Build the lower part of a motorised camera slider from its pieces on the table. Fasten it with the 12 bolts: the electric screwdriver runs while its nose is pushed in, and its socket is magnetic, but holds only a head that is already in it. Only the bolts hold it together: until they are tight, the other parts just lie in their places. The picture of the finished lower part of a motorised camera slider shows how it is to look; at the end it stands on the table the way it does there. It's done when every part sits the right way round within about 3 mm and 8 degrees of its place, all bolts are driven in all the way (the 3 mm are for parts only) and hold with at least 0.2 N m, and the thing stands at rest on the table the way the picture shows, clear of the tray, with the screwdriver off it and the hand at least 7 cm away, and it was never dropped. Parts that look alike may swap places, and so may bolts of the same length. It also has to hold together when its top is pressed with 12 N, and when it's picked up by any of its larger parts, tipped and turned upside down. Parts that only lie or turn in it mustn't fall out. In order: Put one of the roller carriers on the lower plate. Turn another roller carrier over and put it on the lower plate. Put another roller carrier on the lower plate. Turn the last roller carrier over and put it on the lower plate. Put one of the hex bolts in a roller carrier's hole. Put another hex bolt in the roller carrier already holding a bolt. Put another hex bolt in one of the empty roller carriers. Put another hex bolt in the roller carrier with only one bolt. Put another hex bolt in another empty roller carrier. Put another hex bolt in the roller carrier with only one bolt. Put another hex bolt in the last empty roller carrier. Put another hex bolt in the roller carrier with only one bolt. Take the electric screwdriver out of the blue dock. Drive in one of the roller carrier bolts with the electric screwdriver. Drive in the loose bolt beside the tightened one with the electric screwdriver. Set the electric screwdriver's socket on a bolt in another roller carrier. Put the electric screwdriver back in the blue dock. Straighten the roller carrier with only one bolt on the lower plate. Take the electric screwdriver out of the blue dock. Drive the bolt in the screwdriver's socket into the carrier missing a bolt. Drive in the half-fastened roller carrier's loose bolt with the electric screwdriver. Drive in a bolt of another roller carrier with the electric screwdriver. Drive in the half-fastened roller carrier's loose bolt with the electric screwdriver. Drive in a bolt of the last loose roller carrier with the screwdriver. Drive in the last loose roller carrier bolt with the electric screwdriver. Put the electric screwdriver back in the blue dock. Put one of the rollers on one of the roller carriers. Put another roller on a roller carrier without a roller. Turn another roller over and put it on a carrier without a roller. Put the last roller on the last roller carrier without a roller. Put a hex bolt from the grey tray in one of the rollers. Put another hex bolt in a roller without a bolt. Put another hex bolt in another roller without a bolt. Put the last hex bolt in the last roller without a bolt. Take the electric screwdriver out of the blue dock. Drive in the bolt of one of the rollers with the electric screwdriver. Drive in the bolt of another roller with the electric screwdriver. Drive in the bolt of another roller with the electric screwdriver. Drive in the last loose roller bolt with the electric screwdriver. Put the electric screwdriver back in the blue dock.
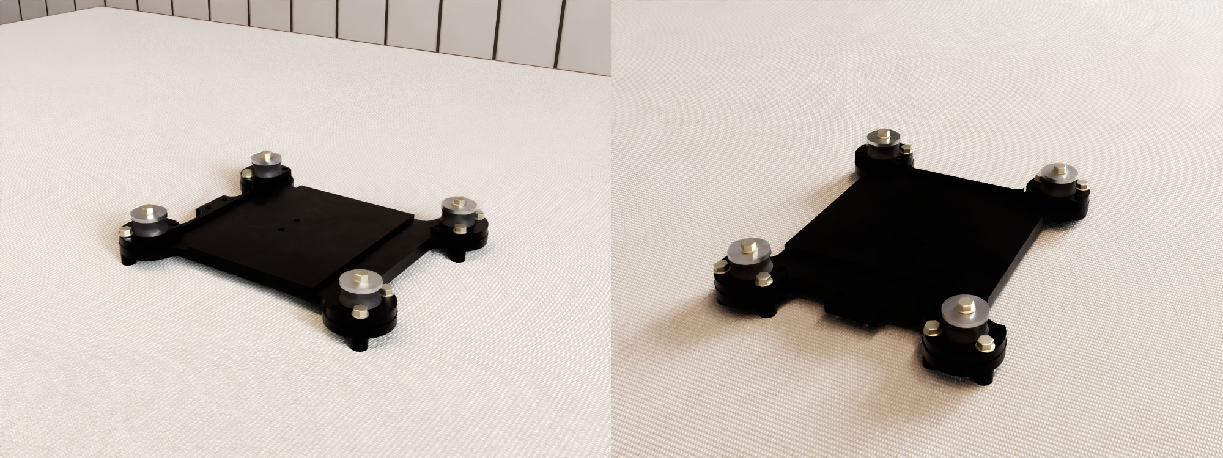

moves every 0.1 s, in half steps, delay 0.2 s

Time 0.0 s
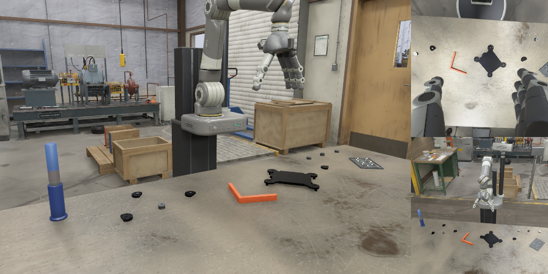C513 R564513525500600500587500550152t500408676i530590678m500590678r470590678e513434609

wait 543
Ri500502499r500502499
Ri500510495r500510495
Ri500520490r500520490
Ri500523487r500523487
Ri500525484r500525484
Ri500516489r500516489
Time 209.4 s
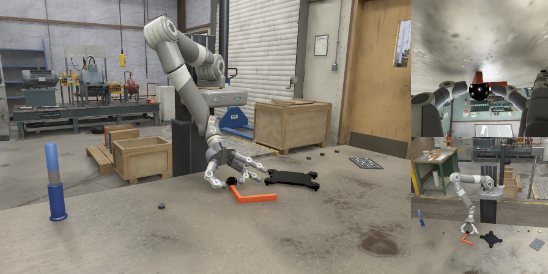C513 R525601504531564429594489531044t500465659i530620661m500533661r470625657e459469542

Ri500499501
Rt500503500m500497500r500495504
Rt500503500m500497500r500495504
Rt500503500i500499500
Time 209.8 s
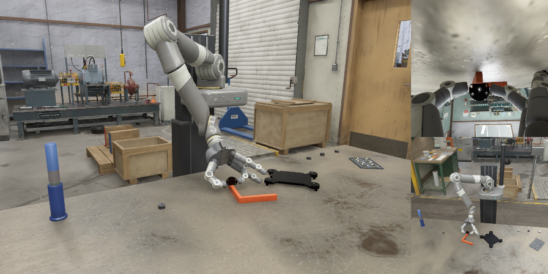C513 R525601504531564429594489531041t500466657i530617664m500531659r470618663e459469542

Rm500498500
Rt500502500
Ri500495503
Rm500497499
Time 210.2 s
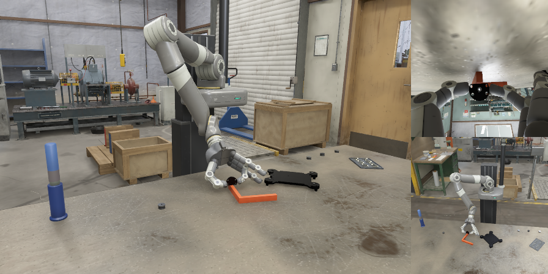C513 R525601504531564429594489531038t500468658i530616664m500529660r470614666e459469542

hold
Rt500502499i500498502
R500498500503500500500
R499496498515500503500
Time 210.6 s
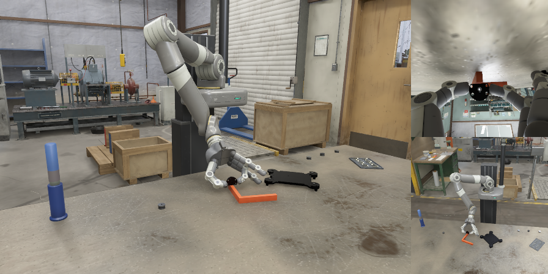C513 R525601504531564429594489531037t500468658i530612667m500529660r470613666e459469542

R500494497529498507500
R502494499539498509500e581400510
R500494500543500508500e594402512
R500494500545502509500
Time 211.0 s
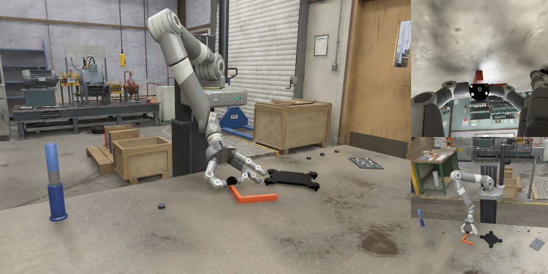C513 R524600504529574440594488531037t500469658i530611668m500529660r470613666e469455543

R499496498546500511500
R500498497547500510500
R500498497547500510500
R502498499546500511500
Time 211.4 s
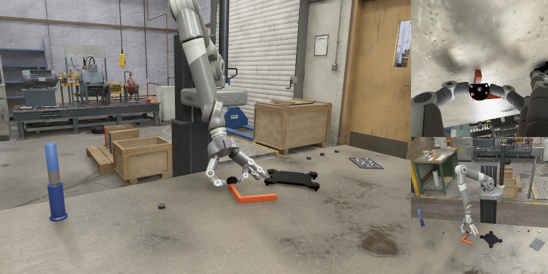C513 R524600505524591467595484526037t500469658i530611668m500529660r470613666e485442545

R502498499547500510500
R502498499549500511500e560522478
R499500498549500511500
R502500499549500511500
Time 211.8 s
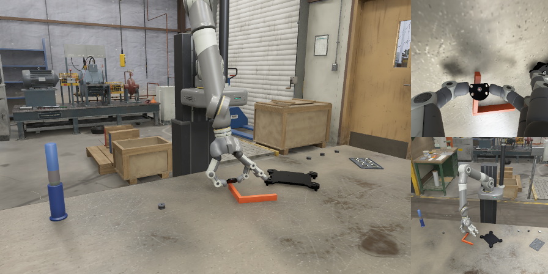C513 R524600505518598496596483521037t500469658i530611668m500529660r470613666e494442543

R500500500549500511500
R500500500549500511500
R502504499549500511500
R502512499549500511500
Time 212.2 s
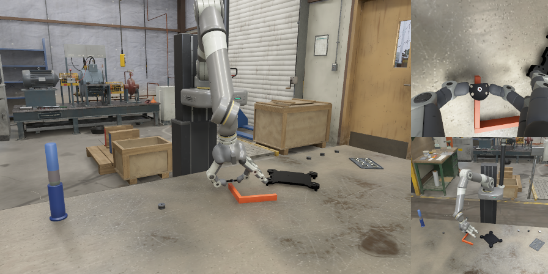C513 R524600506510593536598484514037t500469658i530611668m500529660r470613666e505456534

R500516500542500509500
R498516501525500505500
R500512503511500501500
hold
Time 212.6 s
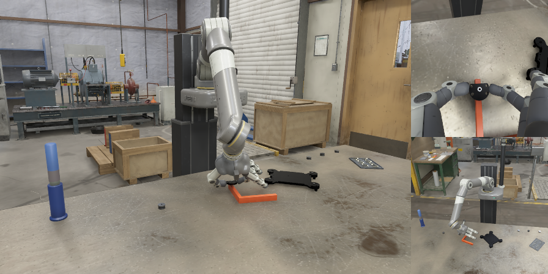C513 R524601506505577563599487509037t500469658i530611668m500529660r470613666e510475527

R498502501501500502500
hold
R500500500
Rt500501500m500498500
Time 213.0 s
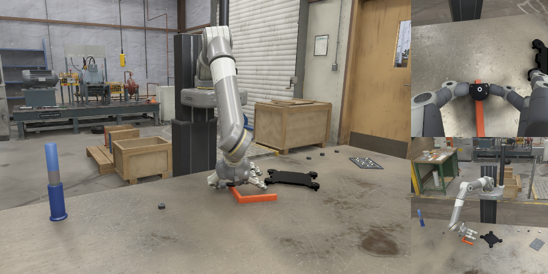C513 R524602507504575566599487508036t500469657i530611668m500529659r470613666e510477527

Rt500501500m500499500
Rt500499500m500501500
Rt500497500m500503500
Rt500496500m500504500
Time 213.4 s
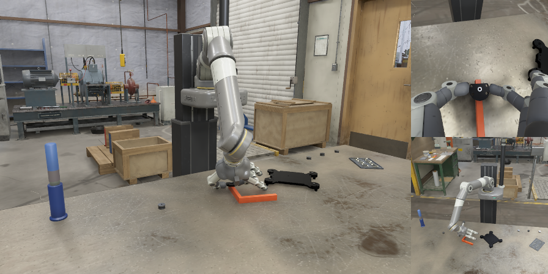C513 R524602507504575566599487508037t500469657i530611668m500529660r470613666e510477527

Rt500494502i500502499m500506502r500501499
Ri500508494r500506495
Ri500510492m500503502r500509493
Rt500498501i500510492r500509493
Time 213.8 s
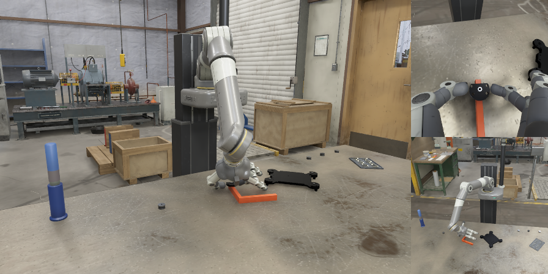C513 R524602507504575566599487508044t500465658i530611668m500533660r470613666e510477527

Rt500499501i500507494r500506495
hold
Ri500501499r500501499
Ri500504496r500502498
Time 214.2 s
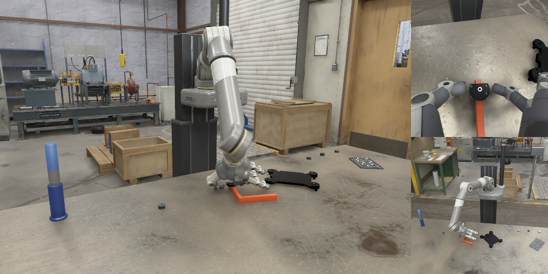C513 R524602507504575566599487508050t500462660i530623659m500536662r470623658e510477527

hold
Ri500504496
Ri500504496
Rr500503497
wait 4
R500498500496500498500
R500486500483500496500
R500474500468500493500
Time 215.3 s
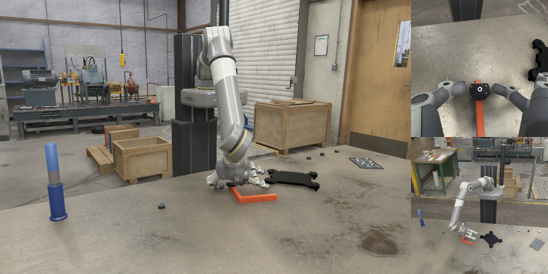C513 R524603507504576565599487509050t500462660i530622660m500536662r470622659e510476527

R500464500457502492500e484380543
R501464502454506492500
R497474500466524497500
R494486500480544501500t500504498i500503497m500496498r500502498
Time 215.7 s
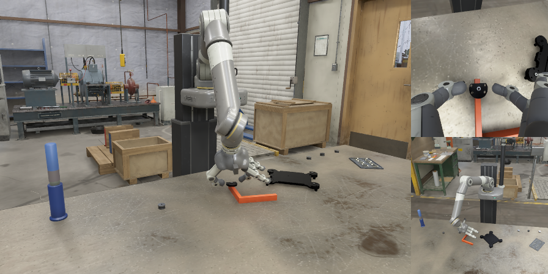C513 R524598506508587548598485511051t500462660i530622660m500536662r470622659e507460533

R493492498487552503500t500505498m500495498
R494492500488554505500
R498492501490554506500t500501498i500503497m500498498
R498492501491552508500t500505497i500500499m500492496r500500499
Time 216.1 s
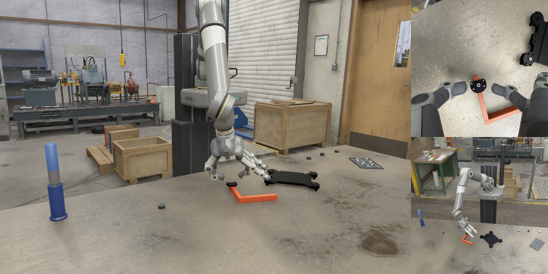C513 R523594505517595527598486486046t500464659i530621660m500533661r470622660e503445540

R497492500489552509500t500508496i500497503m500486494r500496503
R497492500491552511500t500501501i500503497m500501501r500505496
R498492501492552509500i500508493r500507494
R500494500493552511500i500507494r500510491
